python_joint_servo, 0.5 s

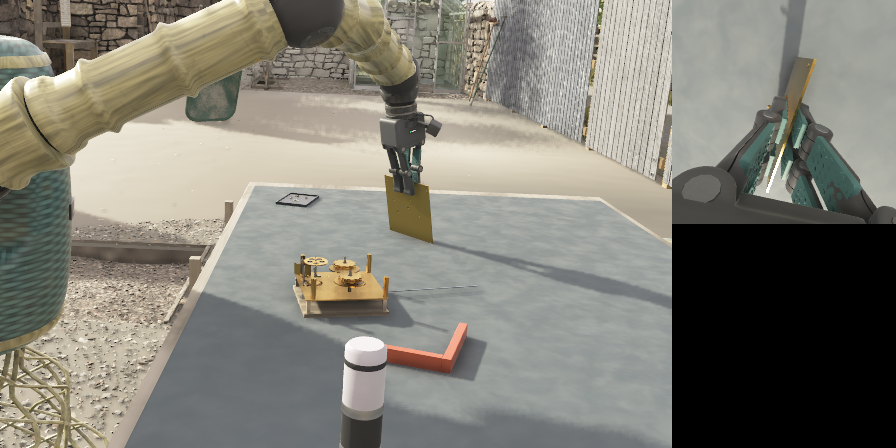R joints 119 12 60 81 -64 -64 -56, 851 98 117, 18 8 -98, -88 -42 -20, 7. Torso joints 430. Camera 305 -1316 428, 26 93 -26, 96 -26 5
arm.servo_j([2.083, 0.204, 1.048, 1.417, -1.111, -1.126, -0.977])
arm.gripper.move(0.007)
torso.move(0.430)

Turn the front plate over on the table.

arm.servo_j([2.205, 0.312, 0.926, 1.778, -1.512, -0.735, -0.567])
arm.gripper.move(0.010)
